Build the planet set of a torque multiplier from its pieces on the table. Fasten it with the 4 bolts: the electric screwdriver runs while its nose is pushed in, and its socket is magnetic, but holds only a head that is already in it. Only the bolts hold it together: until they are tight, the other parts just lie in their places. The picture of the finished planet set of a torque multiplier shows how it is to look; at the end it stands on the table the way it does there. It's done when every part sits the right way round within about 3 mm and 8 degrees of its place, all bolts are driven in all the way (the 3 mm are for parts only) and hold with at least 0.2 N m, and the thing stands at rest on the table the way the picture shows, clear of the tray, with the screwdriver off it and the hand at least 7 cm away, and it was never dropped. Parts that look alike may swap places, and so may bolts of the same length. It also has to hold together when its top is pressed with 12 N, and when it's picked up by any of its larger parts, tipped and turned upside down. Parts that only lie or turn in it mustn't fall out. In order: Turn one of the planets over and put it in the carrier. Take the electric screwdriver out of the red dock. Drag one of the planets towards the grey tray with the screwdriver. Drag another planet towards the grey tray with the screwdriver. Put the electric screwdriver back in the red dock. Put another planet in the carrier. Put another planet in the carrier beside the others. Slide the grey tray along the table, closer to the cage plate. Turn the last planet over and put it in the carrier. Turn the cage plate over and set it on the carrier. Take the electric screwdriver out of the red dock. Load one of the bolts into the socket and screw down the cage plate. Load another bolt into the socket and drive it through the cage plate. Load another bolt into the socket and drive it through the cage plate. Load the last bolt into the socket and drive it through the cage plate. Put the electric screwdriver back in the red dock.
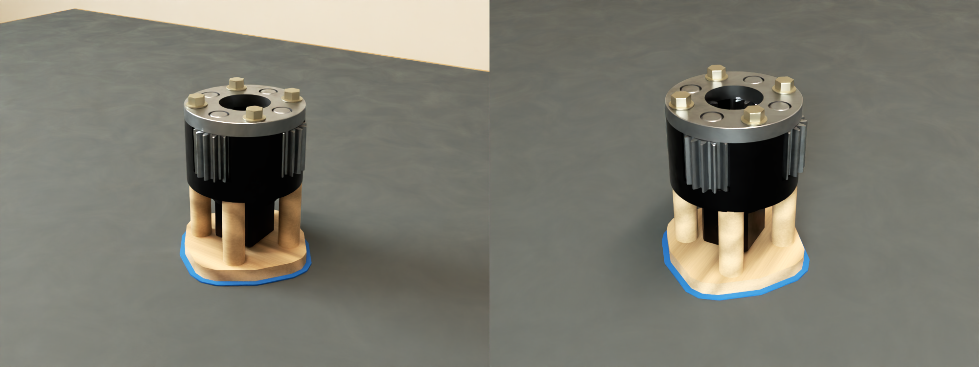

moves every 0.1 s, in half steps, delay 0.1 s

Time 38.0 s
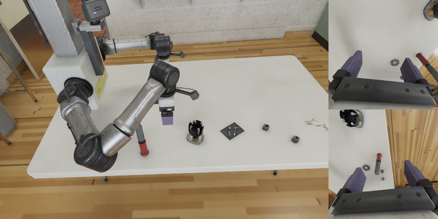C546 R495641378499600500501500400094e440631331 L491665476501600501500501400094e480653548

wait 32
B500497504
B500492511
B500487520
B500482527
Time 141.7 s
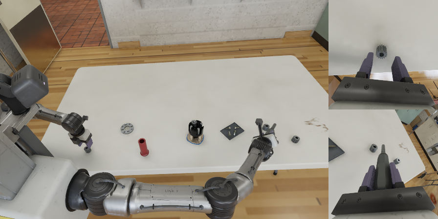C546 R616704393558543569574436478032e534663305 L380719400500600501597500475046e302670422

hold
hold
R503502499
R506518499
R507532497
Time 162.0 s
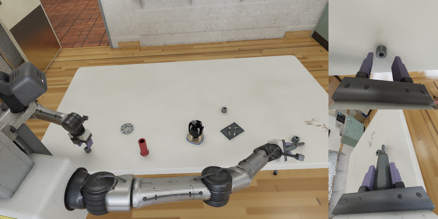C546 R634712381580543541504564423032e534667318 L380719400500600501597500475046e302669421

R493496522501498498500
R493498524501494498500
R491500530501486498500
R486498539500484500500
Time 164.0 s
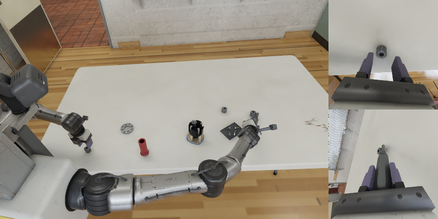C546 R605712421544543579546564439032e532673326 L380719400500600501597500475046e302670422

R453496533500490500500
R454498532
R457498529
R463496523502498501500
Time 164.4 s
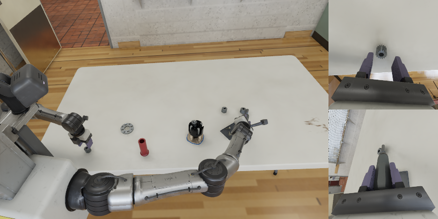C546 R596712428540543581550564441032e532669327 L380719400500600501597500475046e302670422

R469496518e501468506
R478494511
R492474504
R503458495
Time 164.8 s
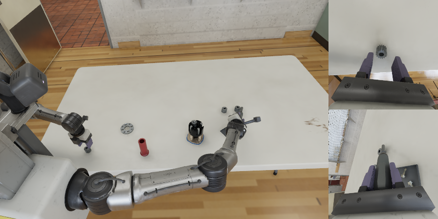C546 R590711431539543581550564442032e532663328 L380719400500600501597500475046e302669422

R507444493
R506448495
R503466499
hold
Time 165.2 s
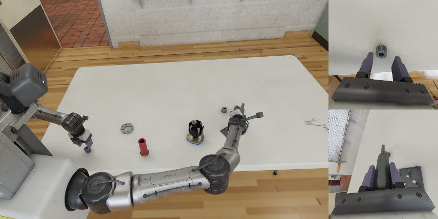C546 R591700430539543581550564442032e533661325 L380719400500600501597500474046e302669422

R501496503
hold
R503498499501500498500
hold
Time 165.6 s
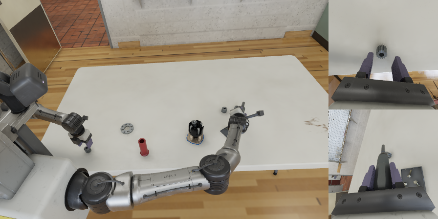C546 R591700430539543581550564442032e533661325 L380719400500600501597500475046e302669422

hold
hold
hold
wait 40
R492496502500500500500
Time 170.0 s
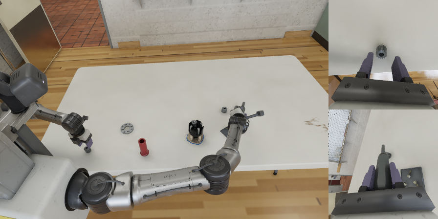C546 R591700430539543581550564442032e533661325 L380719400500600501597500475046e302669422

R473490501497500501500
R448482501493500503500
R422472501491500506500
R407466502488500507500
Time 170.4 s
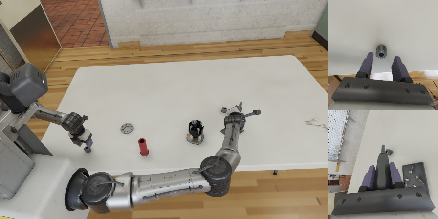C546 R583698430539547579549562439032e534659319 L380719400500600501597500475046e302669422

R401468503484500509500
R400470505483500510500
R401470503482500512500
R402470501480500511500e499482509
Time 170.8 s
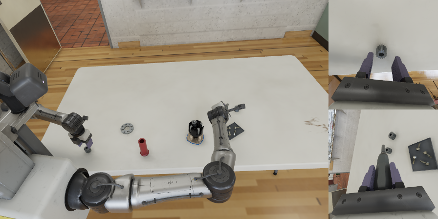C546 R559691430535561571543557430032e534657317 L380719400500600501597500475046e302669422

R399470499479500513500
R396468500477500513500
R395468494475498515500
R395464491475498515500e496476531
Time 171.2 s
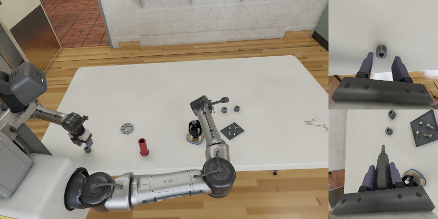C546 R540685429530574561538549422032e534654321 L380720400500600501597500475046e302669421

R398462484475500515500 Le502506501
R400460480475500515500e491472535
R401462471474500514500
R402456467474500514500
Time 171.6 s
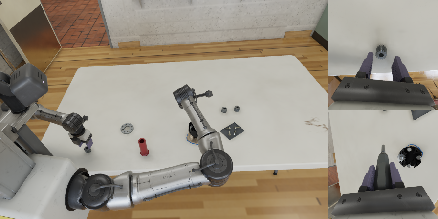C546 R519677425522586546533537413032e532648328 L380719400500600501597500474046e302670422

R405466462474500514500
R407466459474500514500
R409468455475500515500
R410466451477500513500e488470525
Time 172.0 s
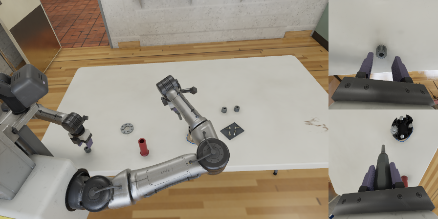C546 R499670417513595528529523407032e530643334 L380719400500600501597500475046e302670422

R409468448478500511500
R409466445478500511500
R407462444479498513500
R408460447482498509500
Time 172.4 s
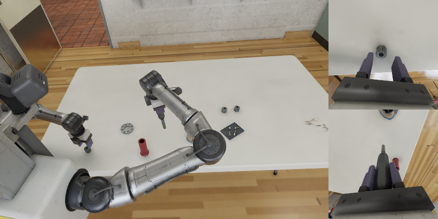C546 R477662404504599511527510404032e527637339 L380719400500600501597500475046e302670422

R410464451483500508500e479460531
R423478460486500507500
R443496471491500506500
R462506481495498504500
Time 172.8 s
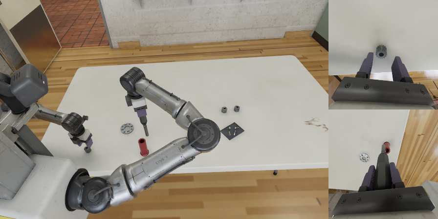C546 R462657396501600502527502404032e523631345 L380719400500600501597500475046e302670422

hold
hold
R500498500
hold
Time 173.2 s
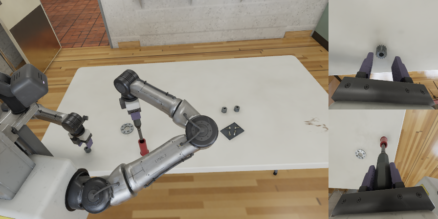C546 R459658394500600501527501404032e523631345 L380719400500600501597500475046e302670422

hold
hold
R500496500499500502500
hold
hold
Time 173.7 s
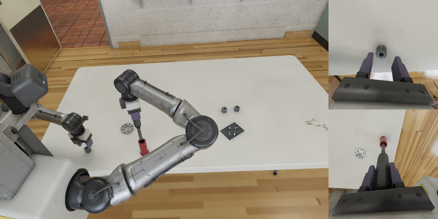C546 R459658394499600500527501404032e523631345 L380719400500600501597500475046e302670422

R500512500
R500534500
R501552498
R500560500
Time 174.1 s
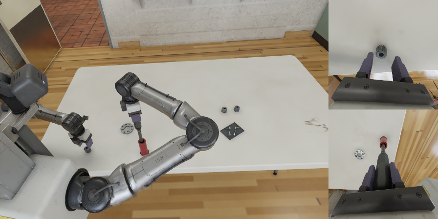C546 R459667394499600501527501404032e524634345 L380719400500600501597500475046e302670422

R500564500
R498564499e506520502
R498558496
R499550497
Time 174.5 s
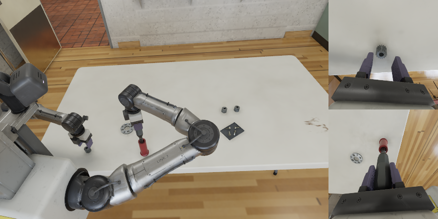C546 R459680393499600501527501404032e525639346 L380719400500600501597500475046e302669421

R501544498
R504530501
R503522502
R502522501
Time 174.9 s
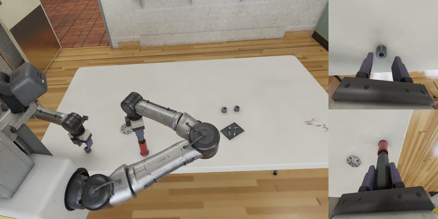C546 R459687394499600501527501404032e526643346 L380719400500600501597500475046e302669421

R500516500
R501510498498500499500
hold
hold
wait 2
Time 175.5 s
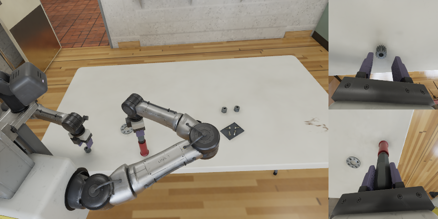C546 R459688394499600501527501404032e526643346 L381719400500600501597500475046e302669421

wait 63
R499508497
R501504498
R500502500498500499524
R500500500
hold
hold
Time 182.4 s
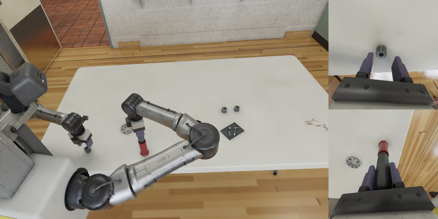C546 R459688394499600500527500404045e526643346 L380719400500600501597500475046e302669421

hold
hold
R500498500
R502484501
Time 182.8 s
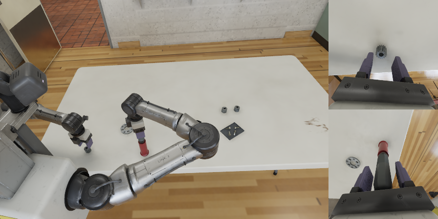C546 R459688394499600500527500404056e526643346 L380719400500600501597500475046e302669421

R502464501
R502444501
R500430500e495466494
R500426500
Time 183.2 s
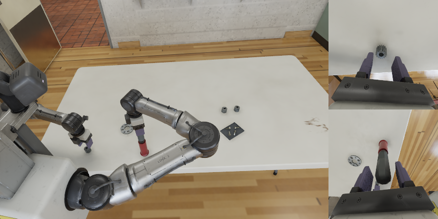C546 R459679394499600500527500404056e525638345 L380719400500600501597500475046e302670422

R500428500
R498442499
R498460499
R500478500
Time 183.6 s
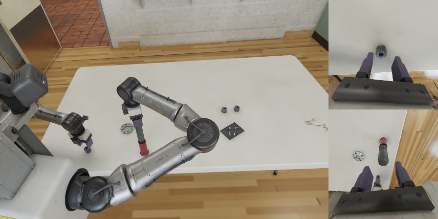C546 R459665394499600500527500404056e524633345 L380719400500600501597500474046e302670422

hold
hold
hold
hold
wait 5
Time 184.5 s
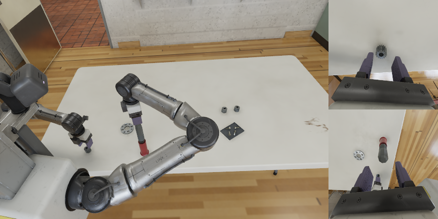C546 R459663394499600500527500404056e524633345 L380719400500600501597500475046e302670422

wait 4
L498508499
L497522498
L495530497
L495528497
L497524498
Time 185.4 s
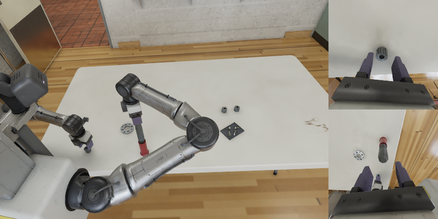C546 R459663394499600500527500404056e524633345 L380725399500600501597500474046e301673421

L497522501
L497518501
L498508499
hold
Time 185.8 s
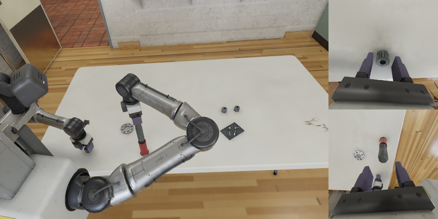C546 R459663394499600500527500404056e524633345 L379728399500600501597500474046e301675420

L500498500500500500474
hold
L500500500
hold
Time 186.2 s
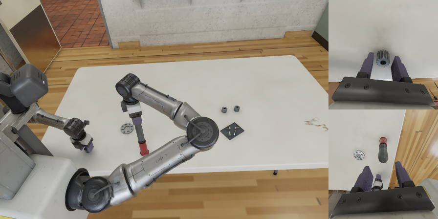C546 R459663394499600500527500404056e524633345 L379728399500600501597500474035e301675420

hold
hold
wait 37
L499494502
L497470505
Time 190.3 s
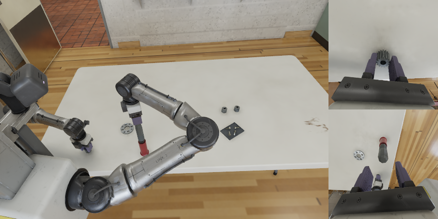C546 R459663394499600500527500404056e524633345 L379728399500600501597500475031e301675420

L488444511
L470426523
L452420535
L442426543
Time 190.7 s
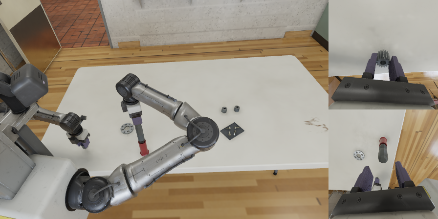C546 R459663394499600500527500404056e524633345 L375715403500600501597500474031e293666419

L437432547e430450474
Re501498498 L436438548
L434438547
L433440549
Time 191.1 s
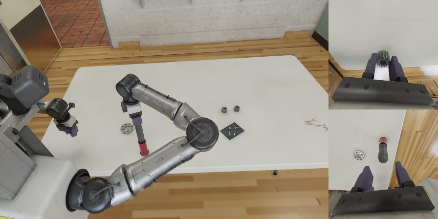C546 R459663394499600500527500404056e524632345 L361701412500600501597500474031e278656412

L433442549
L434436547
L435436546
L440446542
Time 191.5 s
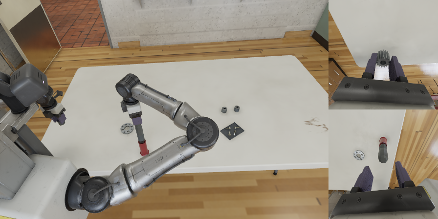C546 R459663394499600500527500404056e524632345 L346687423500600501597500474031e267651404

L449458536
L465474527
R500500500 L479484517
L491492506
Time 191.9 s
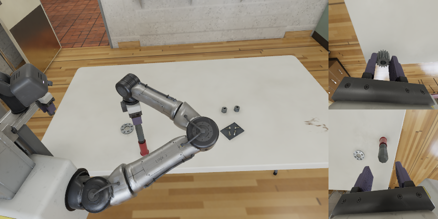C546 R459663394499600500527500404056e524632345 L336679430500600501597500474031e262650401

hold
L500500500
hold
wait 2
B500500498
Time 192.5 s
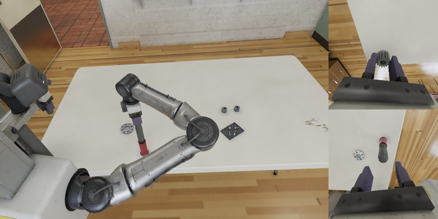C546 R459663394499600500527500404056e524632345 L336679430500600501597500474031e262649400

B501500494
B502501489
B503501484
B504501480
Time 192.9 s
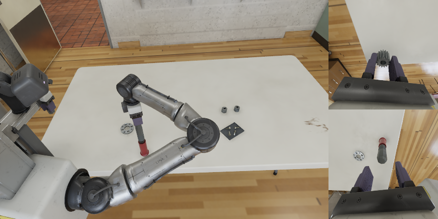C546 R461663392499600500525500403056e524632342 L338679431500600501596500472031e265649405

B505501475
B507501470
B508502465
B509503461
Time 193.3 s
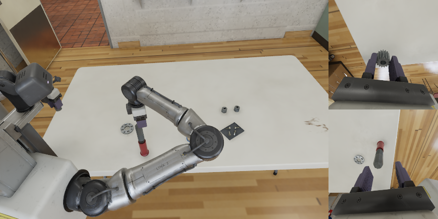C546 R468663388499600500516500401056e527632332 L350679438500600501593500463031e274649417

B510503457
B512504452
B513505448
B515507444
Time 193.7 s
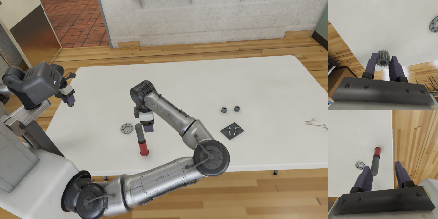C546 R477663381499600500504500400056e528632316 L365679445500600501588500452031e289649437

B517508441
B518510437
L502498501 B519512434
B521513430
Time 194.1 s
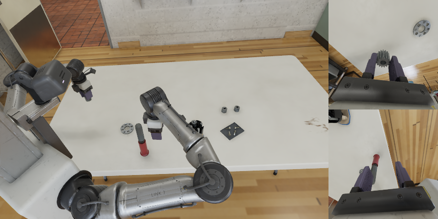C546 R486663371499600500485500401056e524632298 L388679454500600501578500437031e313649461

B522516428
B522519425
B523521423
B523524421
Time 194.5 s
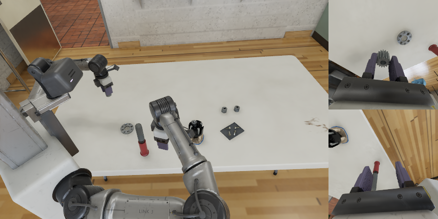C546 R493663358499600501464500407056e514632279 L416679461500600501562501422031e344649485

B523527419
B522529417
B521531415
B520534414
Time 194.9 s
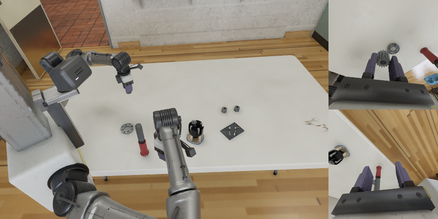C546 R494663344500600501440500420056e494632263 L448679464501600501538500407031e381649505

B518536413
B516538413
B513539413
B510540413
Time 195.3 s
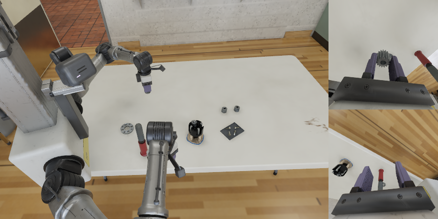C546 R487663333500600501421500439056e466632255 L474679461501600501512500401031e419649518

B508540413
B506540413
B502539414
B499538416
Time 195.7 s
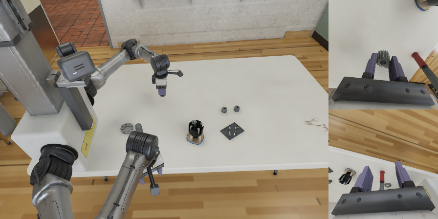C546 R474663325500600501409500458056e432632254 L491679453501600500490501401031e455649520

R497500498500500500500 B498537417
R500500500 B496535419
B493533420
B492530422
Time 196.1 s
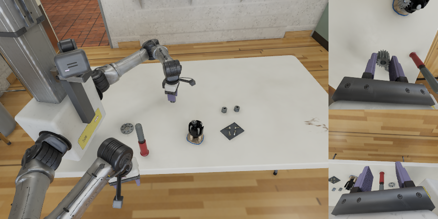C546 R455663320501600501402501482056e396632261 L503679439501600500465501406031e484649514

B491528424
B490525427
B490523431
B490520434
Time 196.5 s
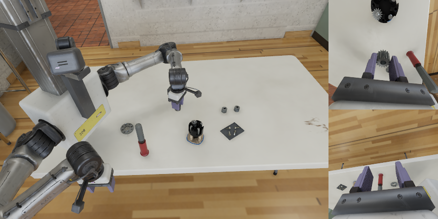C546 R434663317501600501400501505056e364632273 L507679423501600500445501416031e505649500

B489517437
B489515440
B490514444
B491512448
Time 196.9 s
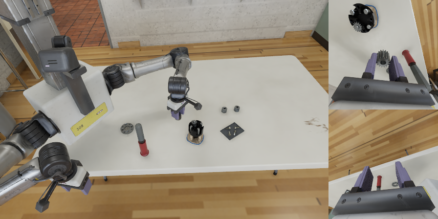C546 R411663318501600501403500525056e337632287 L505679406501600500429500430031e517649484

B492509452
B493508456
B493507460
B494505464
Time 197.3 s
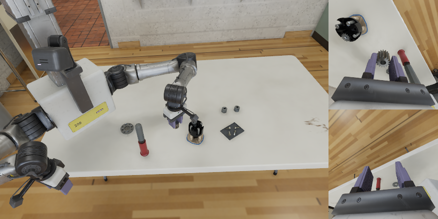C546 R398663319501600500407501537056e319632299 L502679395501600499421500439031e524649470

B495504469
B496503475
B497503479
B497502484
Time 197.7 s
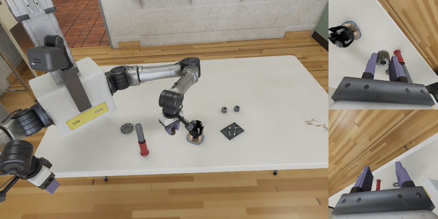C546 R388663321501600500411500545056e308632307 L498679387501600499416500446031e526649461

B498501488
B499501493
hold
hold
